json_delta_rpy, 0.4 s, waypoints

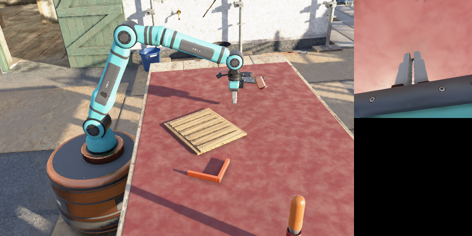R 854 -127 38, 0 -2 -100, 24 97 -1, 6. Base. Camera 610 -1668 832, -4 87 -49, 100 0 -8

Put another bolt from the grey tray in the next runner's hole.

{"arm": {"position": {"x": 72.9, "y": 122.3, "z": 28.9}, "rotation": {"roll": 0.1, "pitch": 0.1, "yaw": 31.1}, "grip": 0.00}, "base": {"forward": 0.0, "left": 0.1, "turn_left": 0.0}}
